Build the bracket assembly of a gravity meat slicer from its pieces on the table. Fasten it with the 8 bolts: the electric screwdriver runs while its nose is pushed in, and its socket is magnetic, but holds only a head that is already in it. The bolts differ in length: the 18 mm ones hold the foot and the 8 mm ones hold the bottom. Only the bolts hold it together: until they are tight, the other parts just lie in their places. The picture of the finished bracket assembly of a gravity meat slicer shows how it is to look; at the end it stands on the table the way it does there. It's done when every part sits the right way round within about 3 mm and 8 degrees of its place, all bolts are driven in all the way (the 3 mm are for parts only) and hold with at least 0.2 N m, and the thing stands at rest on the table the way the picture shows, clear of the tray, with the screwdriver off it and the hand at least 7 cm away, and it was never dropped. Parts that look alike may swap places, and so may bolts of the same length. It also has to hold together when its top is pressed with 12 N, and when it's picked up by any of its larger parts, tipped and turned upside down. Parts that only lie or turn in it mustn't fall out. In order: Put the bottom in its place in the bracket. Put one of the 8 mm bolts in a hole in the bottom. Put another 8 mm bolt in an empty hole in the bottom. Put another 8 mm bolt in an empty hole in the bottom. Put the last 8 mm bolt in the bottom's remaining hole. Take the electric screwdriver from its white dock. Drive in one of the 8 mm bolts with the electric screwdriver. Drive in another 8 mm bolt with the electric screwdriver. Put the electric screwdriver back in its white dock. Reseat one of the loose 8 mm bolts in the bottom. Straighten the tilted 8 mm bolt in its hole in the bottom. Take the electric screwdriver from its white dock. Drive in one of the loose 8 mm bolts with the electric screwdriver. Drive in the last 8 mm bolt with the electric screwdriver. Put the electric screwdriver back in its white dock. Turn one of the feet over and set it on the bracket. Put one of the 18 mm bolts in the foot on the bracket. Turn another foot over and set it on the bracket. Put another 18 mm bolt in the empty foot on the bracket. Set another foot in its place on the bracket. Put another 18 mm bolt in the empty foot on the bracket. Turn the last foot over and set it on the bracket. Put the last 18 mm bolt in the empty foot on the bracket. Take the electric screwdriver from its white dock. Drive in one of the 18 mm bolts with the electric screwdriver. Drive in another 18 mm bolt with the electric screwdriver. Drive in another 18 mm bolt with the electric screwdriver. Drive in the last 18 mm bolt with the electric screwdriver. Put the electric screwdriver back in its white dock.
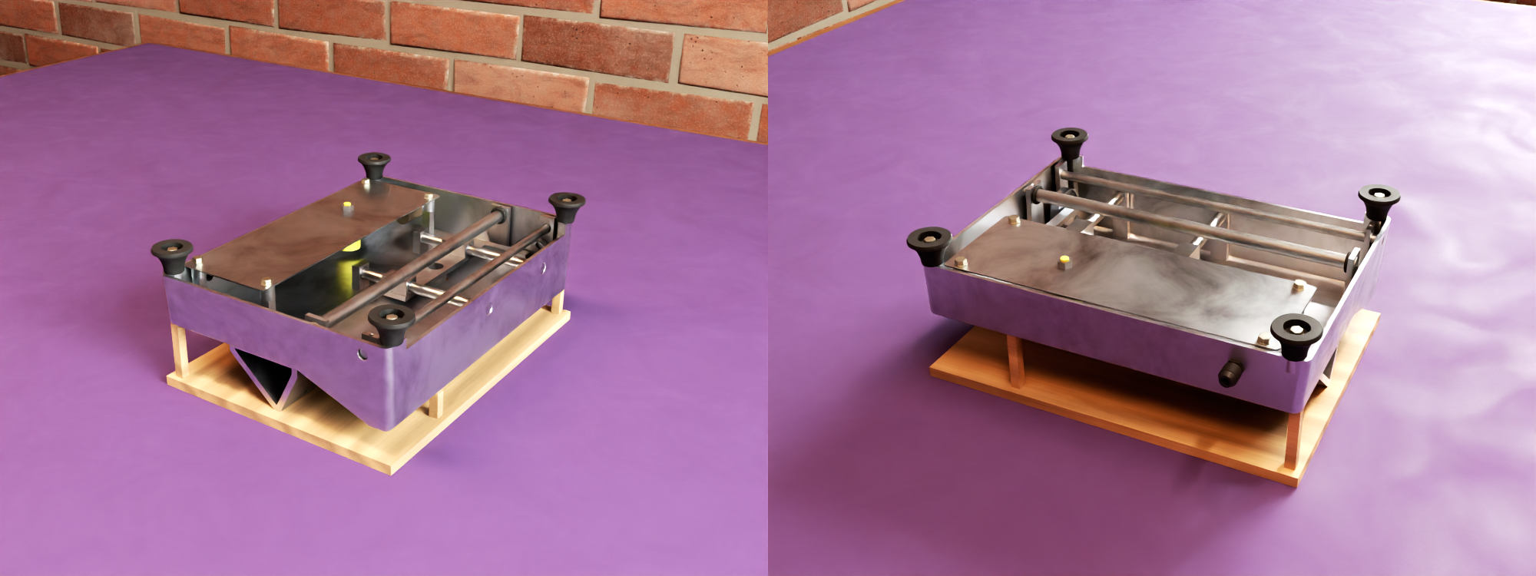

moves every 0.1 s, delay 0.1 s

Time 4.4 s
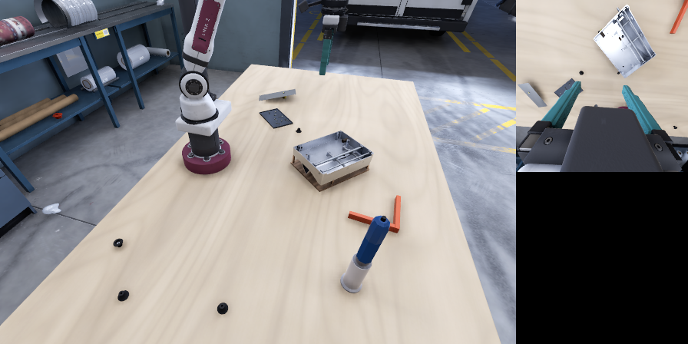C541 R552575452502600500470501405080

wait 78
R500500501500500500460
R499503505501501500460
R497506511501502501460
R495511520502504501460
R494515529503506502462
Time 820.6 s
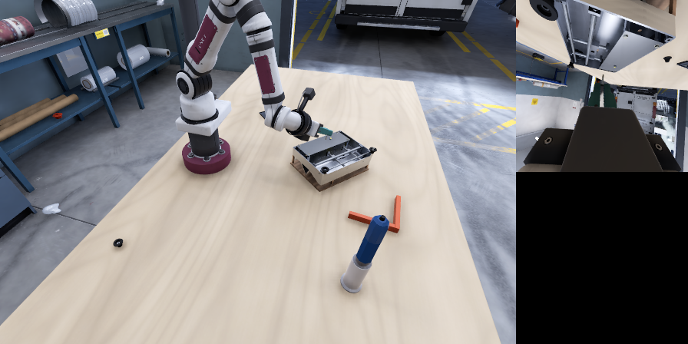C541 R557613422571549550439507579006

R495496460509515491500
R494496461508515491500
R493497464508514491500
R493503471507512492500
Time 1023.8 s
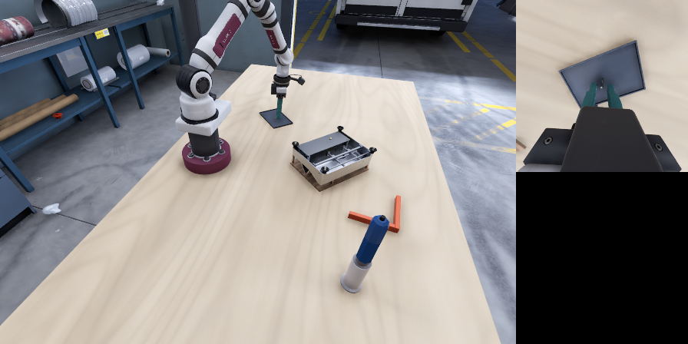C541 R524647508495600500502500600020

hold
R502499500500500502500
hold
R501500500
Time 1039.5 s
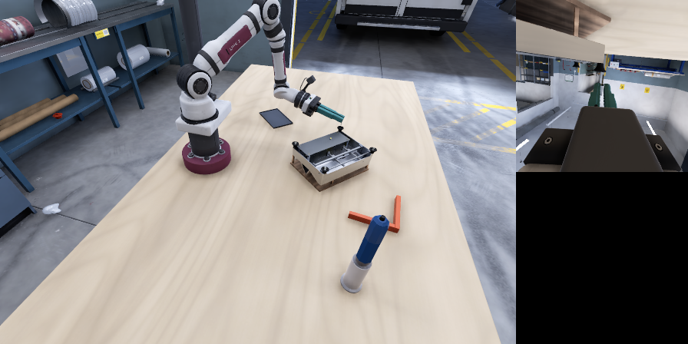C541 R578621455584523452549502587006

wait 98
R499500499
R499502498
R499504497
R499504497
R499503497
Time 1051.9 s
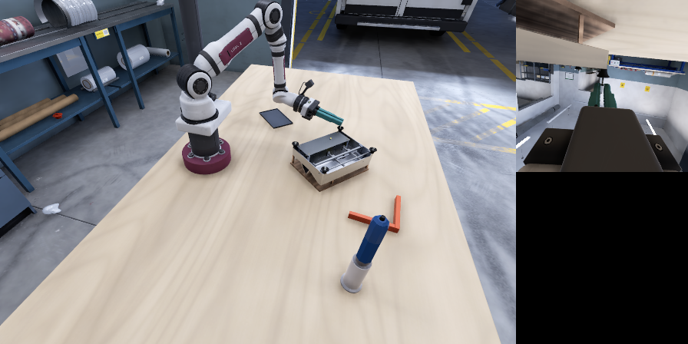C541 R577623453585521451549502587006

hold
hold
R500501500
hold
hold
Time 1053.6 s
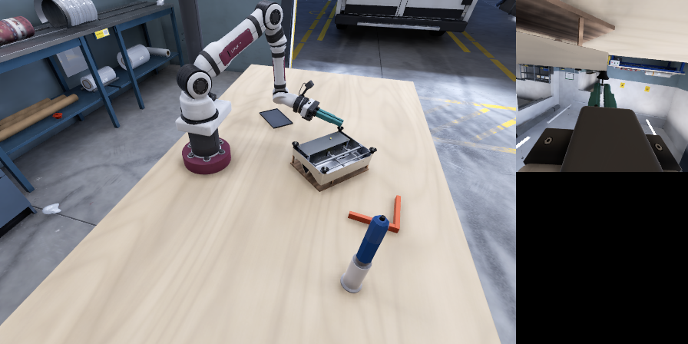C541 R577624453585521451549502587006

R500503500
R500503500
hold
R500502500
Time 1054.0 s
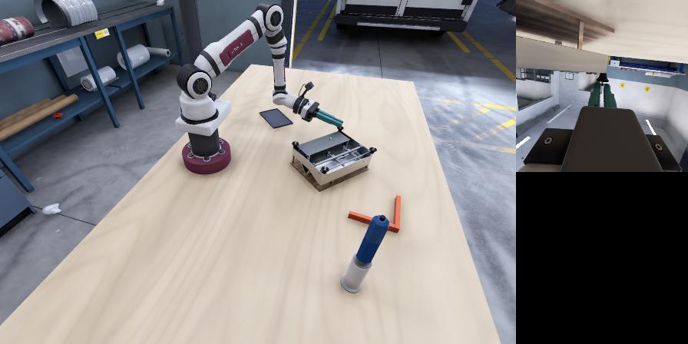C541 R577625453585521451549502587006

hold
hold
hold
R500501500
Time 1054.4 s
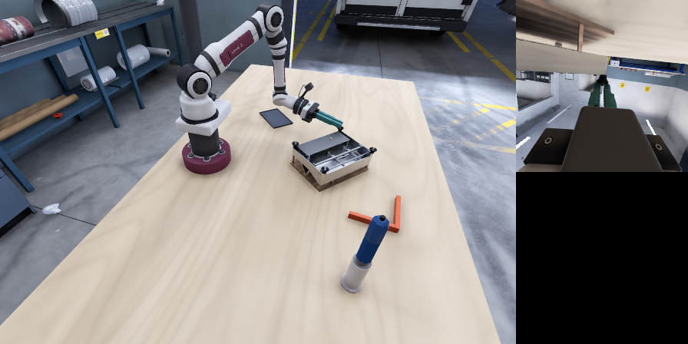C541 R577626453585521451549502587006

hold
hold
hold
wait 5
R501501499
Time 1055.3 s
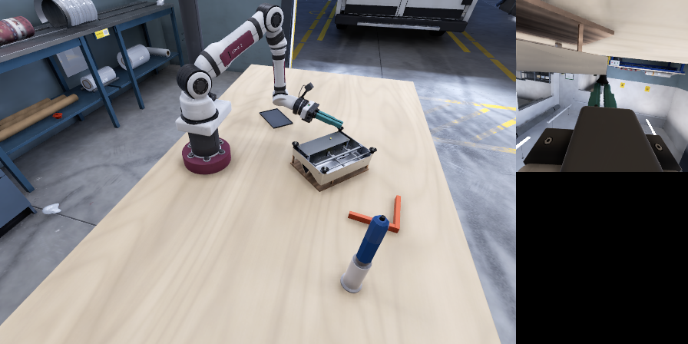C541 R577626453585521451549502587006

hold
R501501500
hold
R500501501
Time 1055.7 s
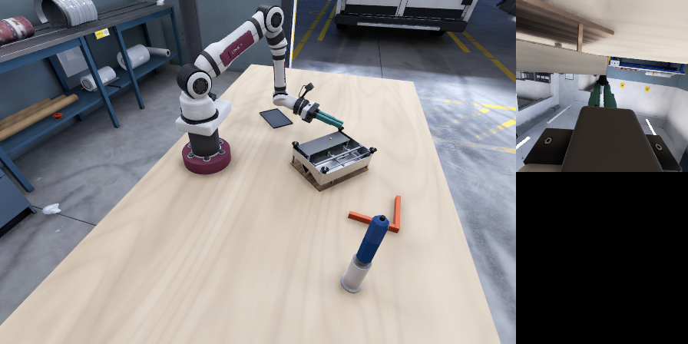C541 R578626453585521451549502587006

hold
R500500501
R499501501
hold
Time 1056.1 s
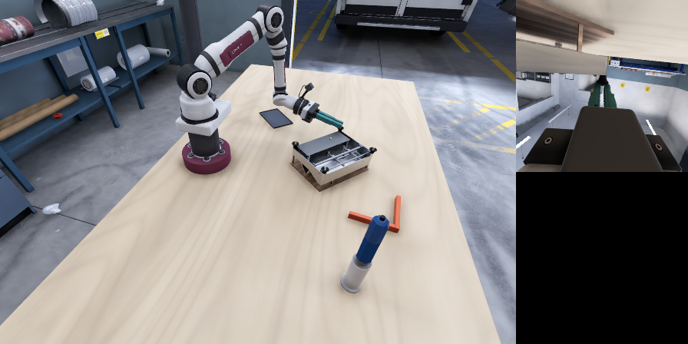C541 R578626453585521451550503587006

R499501500
hold
R499501499
hold
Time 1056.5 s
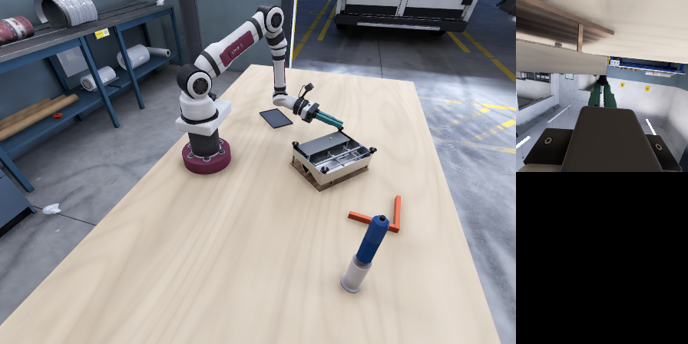C541 R577626453585520451549502587006

R500501499
hold
hold
hold
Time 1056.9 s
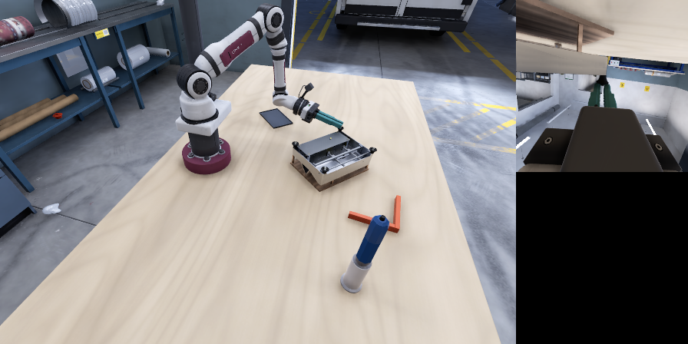C541 R578626453585521451549502587006

R500501500
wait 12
R500500501
R500501501
hold
hold
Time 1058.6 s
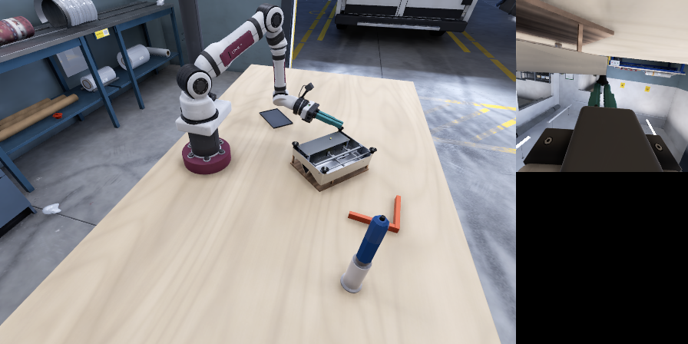C541 R578626453585521451550502587006

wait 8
R500500500
hold
hold
hold
R500500500500500500504
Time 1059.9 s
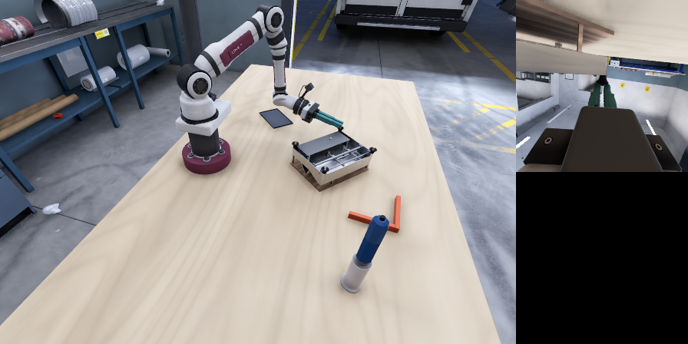C541 R578626453585521451549502587006

hold
hold
hold
hold
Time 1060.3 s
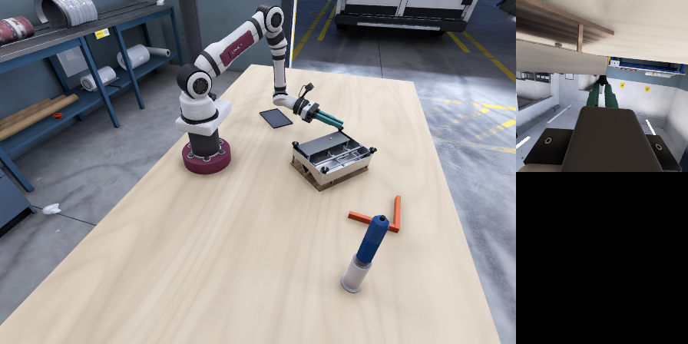C541 R578626453585521451549503587010

hold
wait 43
R500499500
R499498500
R499497500
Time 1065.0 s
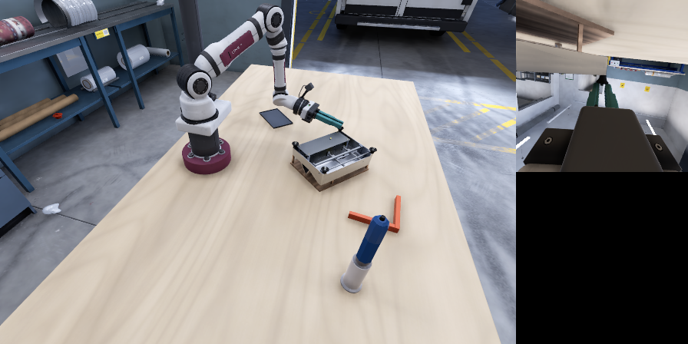C541 R578626453585521451549502587010

R500495500
R500492500
R500487500
R500483499501500500540
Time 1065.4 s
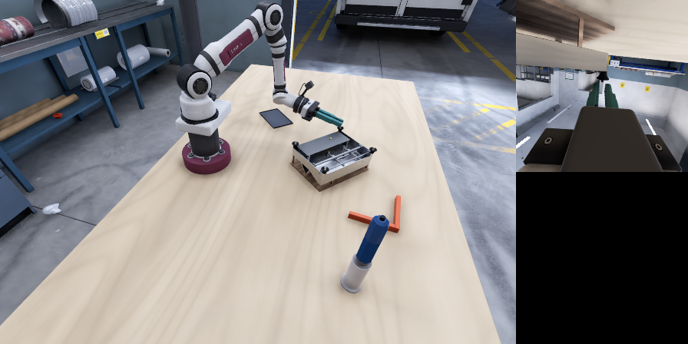C541 R577623453585521451549502587010

R501477494502503500540
R502474488504506500540
R503480480508510499540
R505488475511514499533
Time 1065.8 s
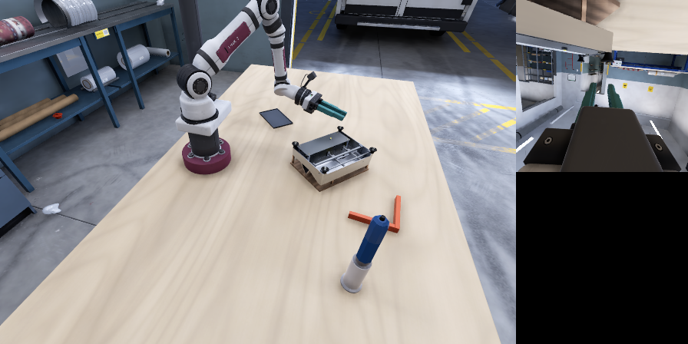C541 R578615450583523449553500585029

R506492472512516499500
R505492472512516498500
R504492472512516498500
R503492472512516498500
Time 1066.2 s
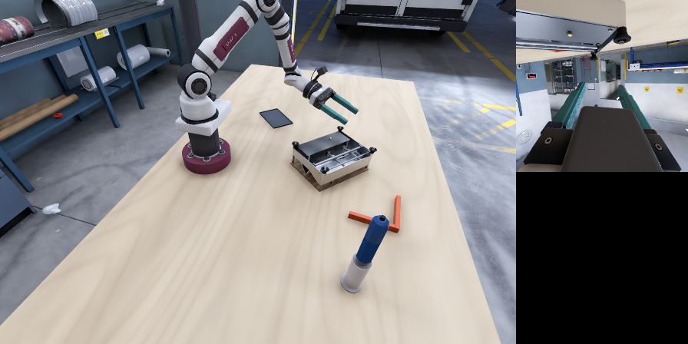C541 R580610439571531437569485571062

R503492471512516498500
R502493471512516497500
R501493472512516497500
R500493473512516497500
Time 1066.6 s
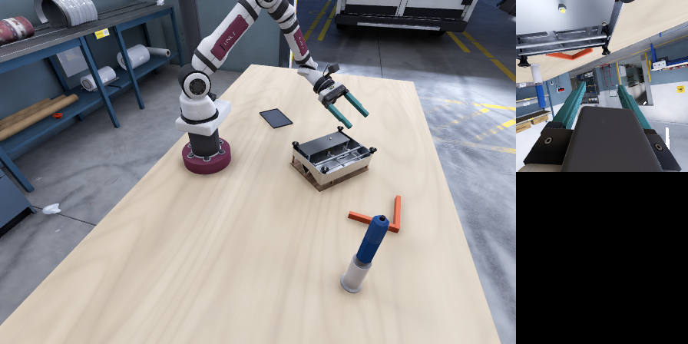C541 R581607426555543428584470546062

R499493473511516497500
R499493472511516496500
R498493472511516496500
R497493473512516496500
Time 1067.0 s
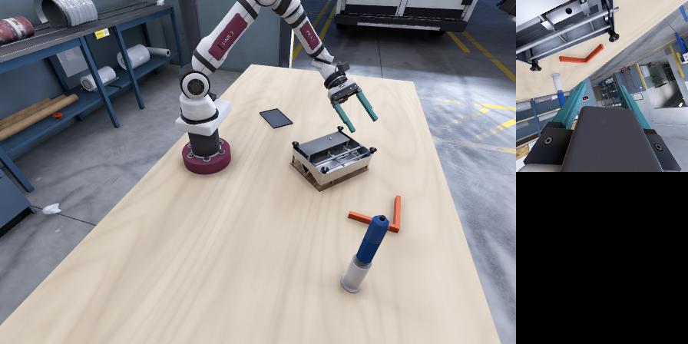C541 R581604416542552425589462523062

R498493473511515495500
R498494473511515495500
R497494473511516495500
R497494473511516495500
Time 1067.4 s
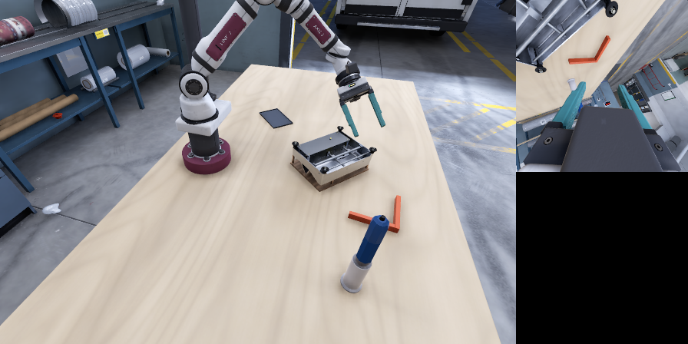C541 R580602404529562427589454496062

R496494473510516494500
R496493473510516494500
R495493473510516494500
R493493472510515494500
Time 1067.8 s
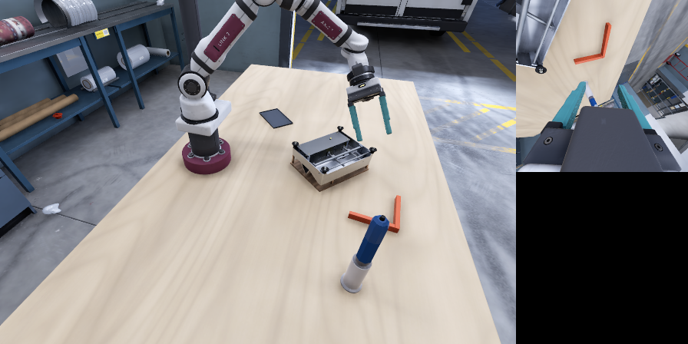C541 R579599393517572432581450468062

R491494472510515493500
R491494473510516493500
R492495474510516493500
R492494474510516493500
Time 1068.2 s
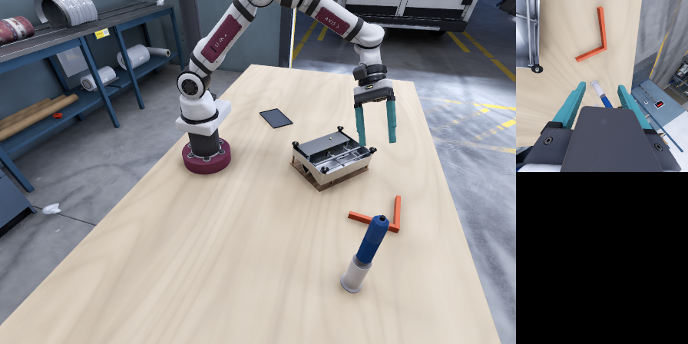C541 R575596380509581442563450441062

R490494473509516492500
R489493472509515492500
R489493473509515492500
R490494474509516492500
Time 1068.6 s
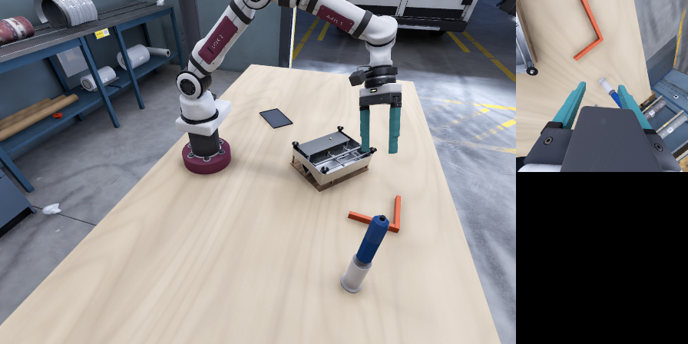C541 R571594370507587451545454424062

R490494474508516492500
R489493474508516492500
R488492475508516491500
R486493476508516491500
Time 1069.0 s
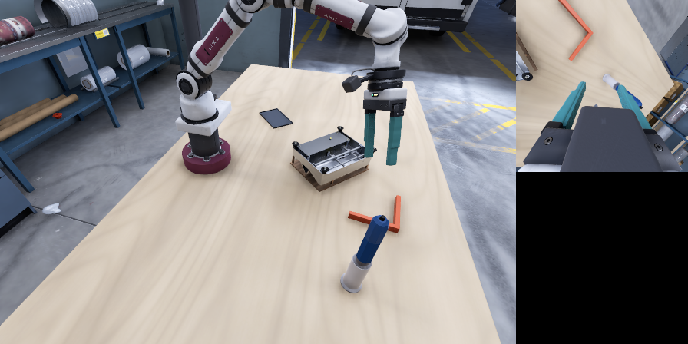C541 R567591359508592461520461410062

R485493475508515491500
R485492474508515491500
R485492475507516490500
R486492476507516490500
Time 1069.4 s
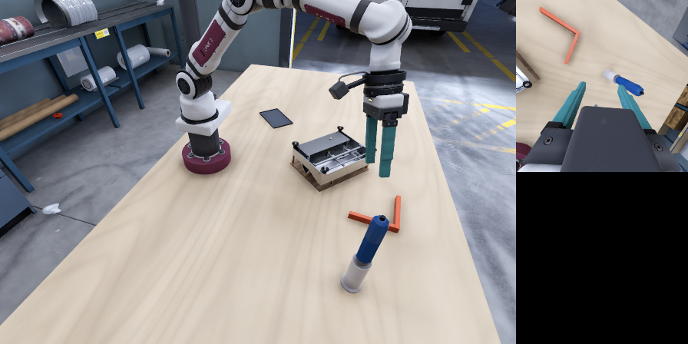C541 R561588348513595471495471404062

R485491476507516490500
R484491475507516490500
R483491475506516490500
R483492476506515490500
